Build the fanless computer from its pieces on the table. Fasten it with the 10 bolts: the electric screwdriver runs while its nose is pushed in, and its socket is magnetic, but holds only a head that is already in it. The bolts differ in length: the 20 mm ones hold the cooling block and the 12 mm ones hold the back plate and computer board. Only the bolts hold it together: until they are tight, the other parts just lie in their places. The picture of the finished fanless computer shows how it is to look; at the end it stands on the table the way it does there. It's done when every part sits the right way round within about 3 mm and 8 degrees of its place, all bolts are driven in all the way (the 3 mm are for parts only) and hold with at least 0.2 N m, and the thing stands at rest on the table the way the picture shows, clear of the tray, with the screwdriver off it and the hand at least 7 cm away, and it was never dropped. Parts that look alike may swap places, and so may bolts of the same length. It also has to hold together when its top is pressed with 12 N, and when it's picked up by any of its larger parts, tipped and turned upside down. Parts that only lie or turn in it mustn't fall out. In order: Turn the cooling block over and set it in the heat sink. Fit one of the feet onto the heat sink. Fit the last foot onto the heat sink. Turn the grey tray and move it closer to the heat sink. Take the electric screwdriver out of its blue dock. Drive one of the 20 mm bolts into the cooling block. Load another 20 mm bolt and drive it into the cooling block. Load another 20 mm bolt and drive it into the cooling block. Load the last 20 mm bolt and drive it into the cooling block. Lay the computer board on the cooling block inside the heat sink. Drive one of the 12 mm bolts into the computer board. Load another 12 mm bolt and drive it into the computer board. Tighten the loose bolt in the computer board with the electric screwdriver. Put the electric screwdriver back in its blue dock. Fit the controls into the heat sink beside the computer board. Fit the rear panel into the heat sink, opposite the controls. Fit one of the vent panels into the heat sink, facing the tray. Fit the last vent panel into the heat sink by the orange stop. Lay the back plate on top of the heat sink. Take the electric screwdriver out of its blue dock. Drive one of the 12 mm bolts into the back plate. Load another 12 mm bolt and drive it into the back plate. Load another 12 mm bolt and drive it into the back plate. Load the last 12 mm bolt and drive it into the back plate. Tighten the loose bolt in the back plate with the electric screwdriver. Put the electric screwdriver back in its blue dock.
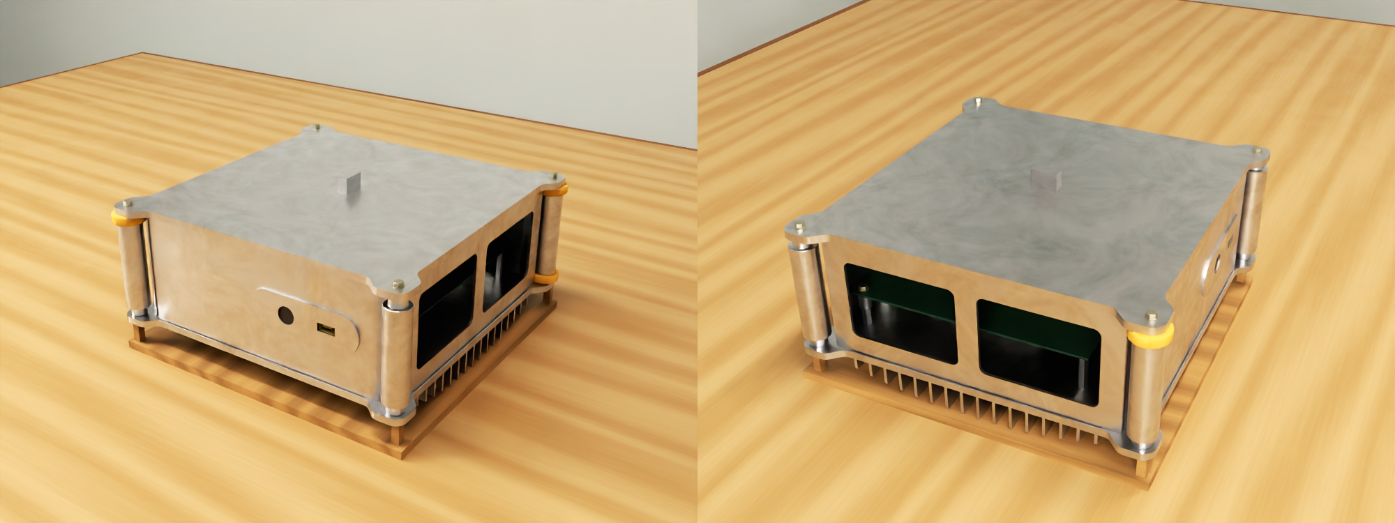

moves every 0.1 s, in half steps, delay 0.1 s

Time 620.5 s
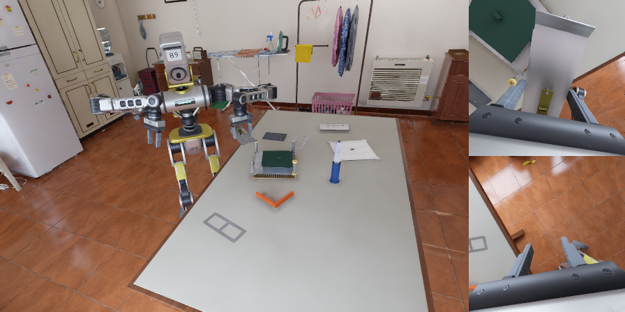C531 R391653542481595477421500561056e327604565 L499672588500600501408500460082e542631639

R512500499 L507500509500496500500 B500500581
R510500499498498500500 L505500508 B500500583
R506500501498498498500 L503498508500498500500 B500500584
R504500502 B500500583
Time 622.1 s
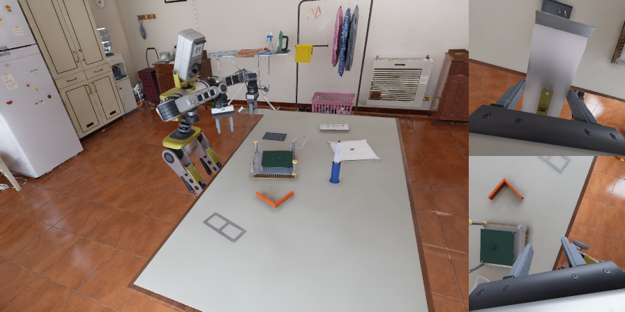C531 R477653562505595470401500484056e421604530 L518672672499600501466501406082e507632741

R478500484500508500500 L506500475500506500500 B500500520
R478500484500508500500 L506500475500508500500 B500500512
R478500484500506500500 L506498473500508498500 B500500505
R479500486500506500500e477498494 L504498476500506498500
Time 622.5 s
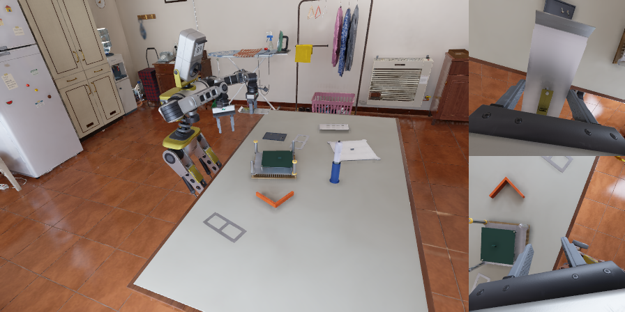C531 R478653563505595470401500484056e424605529 L518672673499600501466500406082e504632742

R483500488500506500500 L502500482500504500500
R491500493 L501500488
R496500496 L501500494500502500500
hold
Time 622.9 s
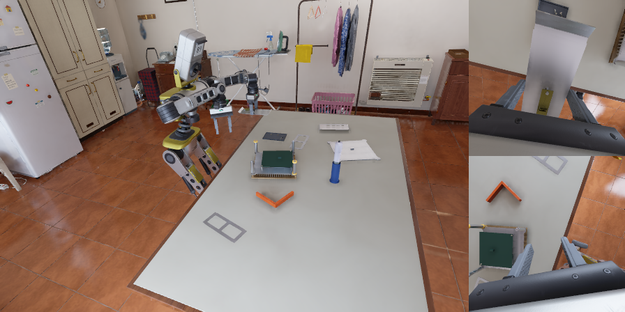C531 R475653560504595470401500487056e420606527 L518672669500600501464501407082e507633738

hold
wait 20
R500500502500498500496 L500500498500498500500
R507494515504490504500 L495498486494488505500
R519490534509480507490 L491498473491476511500
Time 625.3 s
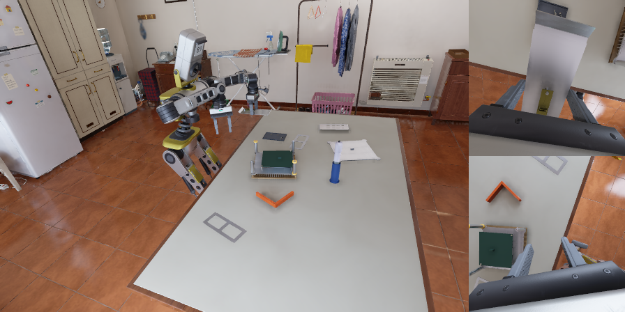C531 R474653560504595470401500486054e420606527 L518672669500600501464501407082e507633738

R529484558513468511500 L488498457486460519500
R537478573517458512490 L485496445482446526500
R540474583521450512500 L480492438481440530500
R540474585521448510493e557488533 L478492434483438534500
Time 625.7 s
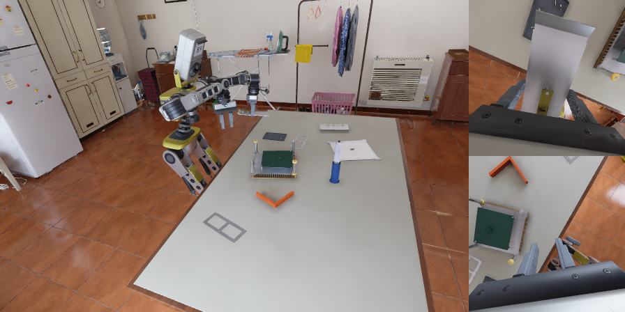C531 R480649572503598480407495465034e429603531 L516672660488599490492489401082e509634735

R537476579521452508500 L476492434488440539500
R535478571519458506497 L478492434490440541500
R525484552514468503500 L480492434492442543500
R515490533510480501500 L480490434494444547500
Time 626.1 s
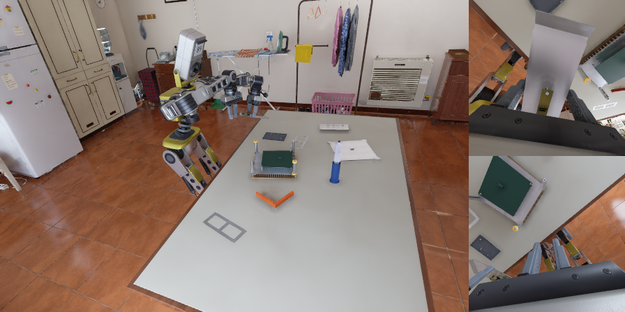C531 R488644589500600495426497433024e441602538 L511670646471591471541484410082e511637730

R505496514506490501500 L478490436497446551500
R502498504502496500500 L476492436499448552500
L478490436501452554500
L480488436503456558500
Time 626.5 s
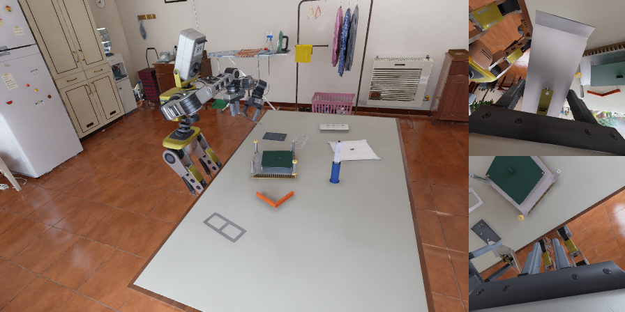C531 R490643593500600500433500426024e443602540 L506668632455576453576504435082e513641725

L480488438506458560500
L480488440508460562500
L480488440510464563500
L482486437512468563500
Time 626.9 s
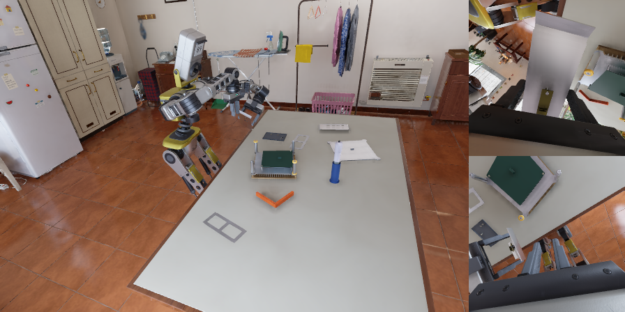C531 R490642593500600500433500426024e443602540 L502666618443556440582543462082e514647719

L482488437512472565500
L482488437512476567500
L482490437514482569500e504512459
L482488439516484569500e508496457
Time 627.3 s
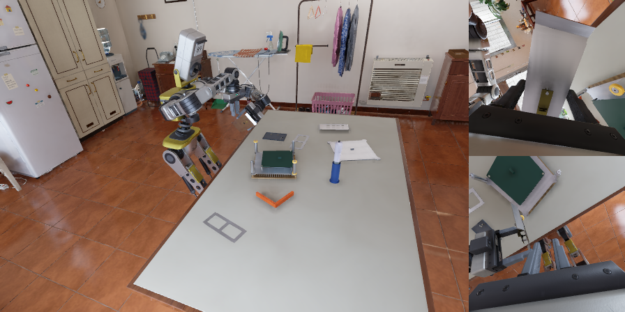C531 R490642593500600500433500426024e443602540 L498663604435532431557581483082e514653711

L485488443516488565500e508490459
L485490451513492557500e506488459
L491492463510496543500e505492467
R500504500 L494494476507498528500
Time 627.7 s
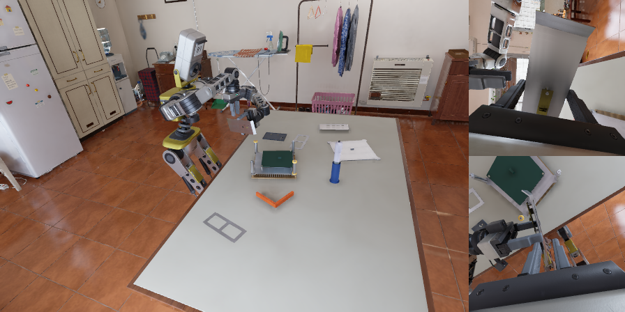C531 R490642593500600500433500426024e443602540 L495661592432507427513599498082e516651702

R500518500e498502498 L497498488503500514500
R498532500
R498542500 L500500500498500500500
R498544500 L500500502
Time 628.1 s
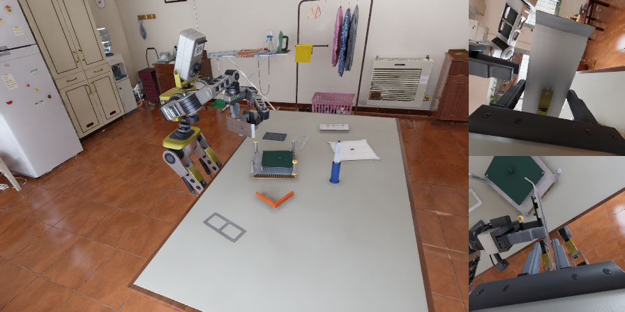C531 R490646593500600500433500426024e443603540 L494660589432500427500600501082e516651698

R500538500
R500530502
R500518500
R500506500500500500476
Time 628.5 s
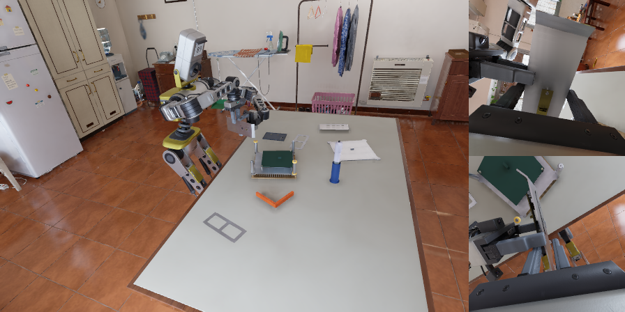C531 R490654593500600500433500426024e444607538 L494660589432500427500600500082e516652699

hold
hold
hold
hold
hold
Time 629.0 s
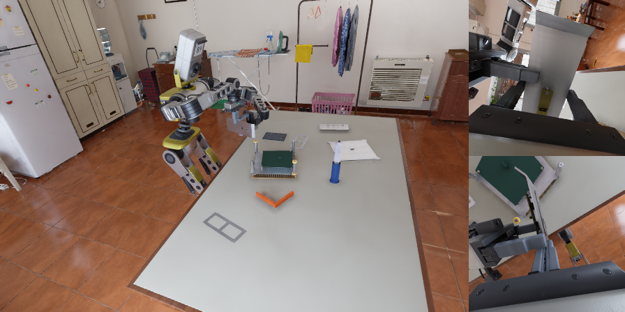C531 R490655593500600500432500426001e444607538 L494660589432500427500600500082e516652699

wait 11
L500500500500500500515
hold
hold
hold
L502500502e502492500
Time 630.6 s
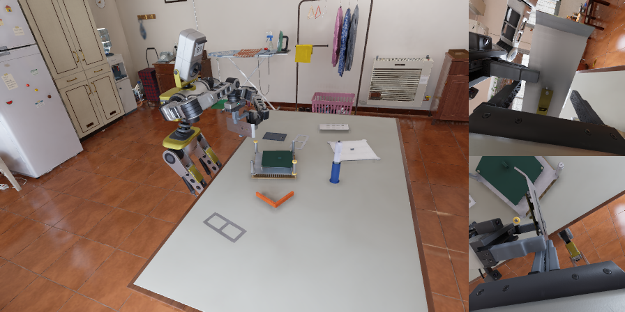C531 R490655593500600500433500426001e444607538 L494660589432501427500600501097e516651699

L505498506
L509498511e505486508
L514500517e505480510
R504502496500506500500 L520498522e505476514
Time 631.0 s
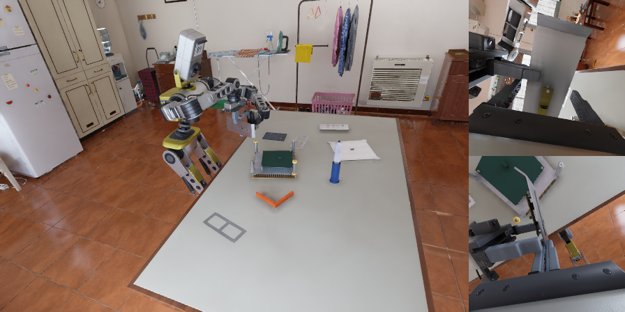C531 R490655593500600500433500426001e444607538 L495660590432500427500600500097e516650700

R513508491500520500500 L529498527e506474518
R527518483500536500500 L533500533e506476520
R540528476500554500500 L538498537500500498500
R549536469500566500500 L538500545493502487500
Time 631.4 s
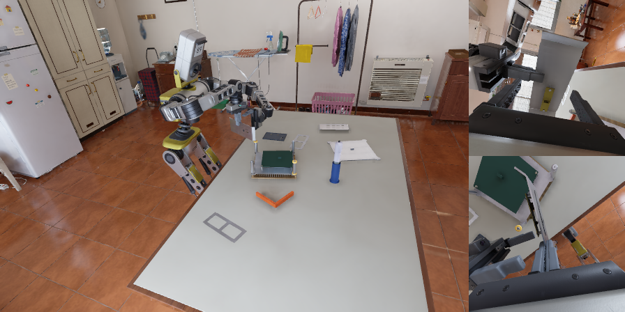C531 R494658591500600500420500441001e444608538 L501659597432500427500600500097e517644703

R553538467500570500500e515508507 L537500555483502465500
R553538467500570500500 L531498555475504448500
R551536469500566498500 L516498547472506438500
R542530474500554498500 L507500533470510435500
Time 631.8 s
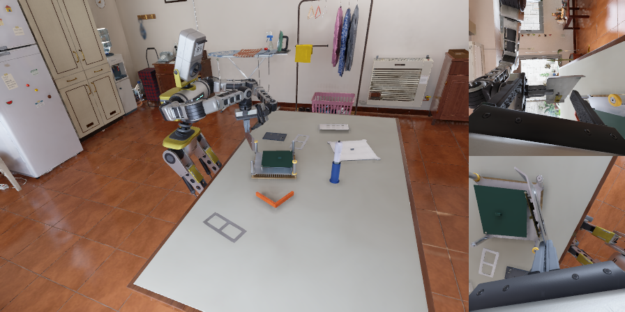C531 R505666584499600501401500489001e447611540 L509659608432510427528595486097e517641711

R528520481500538500500 L505498530468514433500
R517510488498522500500 L503498530468516433500
R508504495 L503498532470518433500
R502500500500502498500 L503498532472522434500
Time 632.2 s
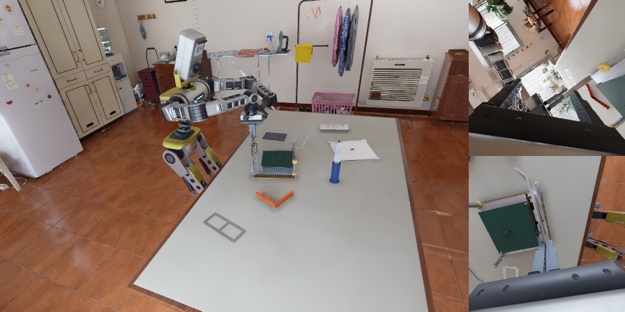C531 R511670580500600500401500514001e450613541 L509659615434527429567564462097e516638718

L505498532472526436500
L505498532472528436500
L505498532472530436500
L503498532472534438500
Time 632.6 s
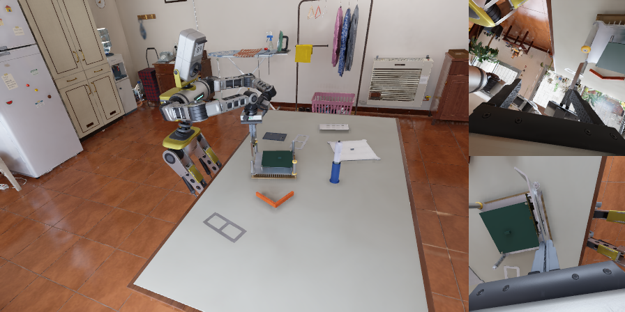C531 R511670580500600500401500514001e450613541 L510659622438543434577517439097e514635723

L503498534474536440500
L503498534476538440500
L505498534476542440500
L505498532479544444500
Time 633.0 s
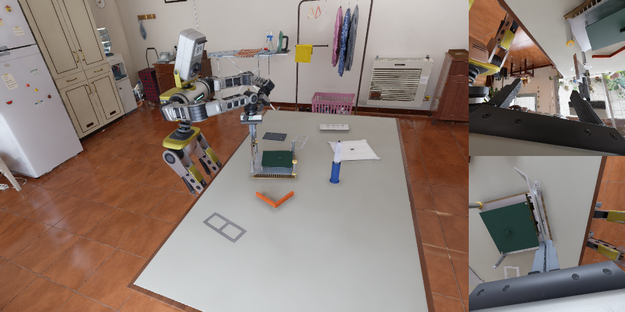C531 R511670580500600501401500514001e450613541 L511658628444556440559477423097e513633727

L505498532481546446500
L505498534481548446500
L505498534481552448500
L505498534483554449500
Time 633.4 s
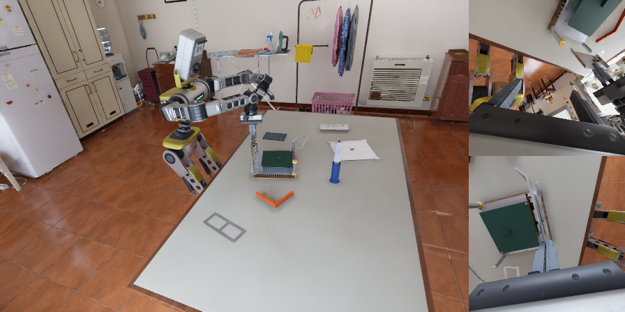C531 R511670580500600501401500514001e450613541 L512658636452571449507445417097e512631729

L505498532485556451500
L505496532488556453500
L505496534488558455500
L507496533490560457500
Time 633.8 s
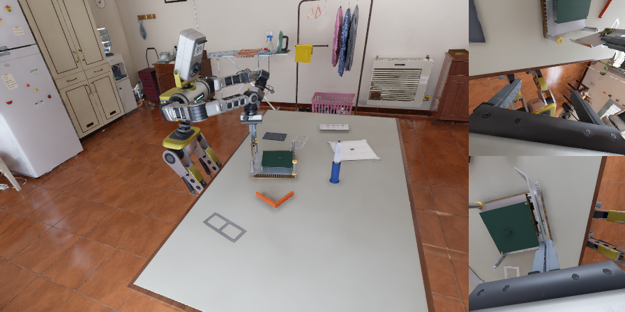C531 R511670580500600501401500514001e450613541 L514657643461582459454444431097e511630731

L507496533492562457500e497484506
L505496534494564458500
L505496534496566462500e497482506
L507496533499568466500
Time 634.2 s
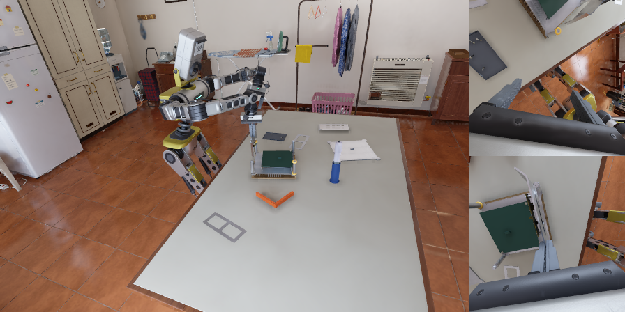C531 R511670580500600500401500514001e450613541 L515657650472591470414462466097e510628733

L505496534501568468500
L505496536501568468500
L505494536503570470500
L505494536506570473500
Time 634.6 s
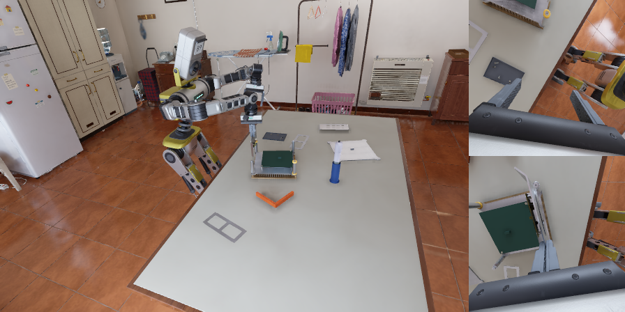C531 R511670580500600501401500514001e450612541 L516656658483597482402485515097e510626734

L507494533508570475500
L507494533510570479500
L507494531512566481500e494482505
L506494526511554485500e493474507
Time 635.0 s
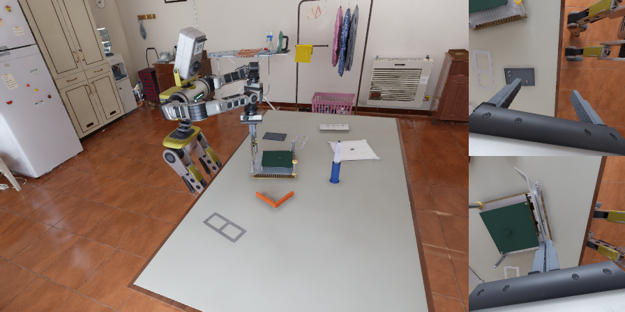C531 R511670580500600500401500514001e450612541 L518654665494600494421499562097e509625735

L504494518509538491500
L501498510506524495500e496484504
hold
hold
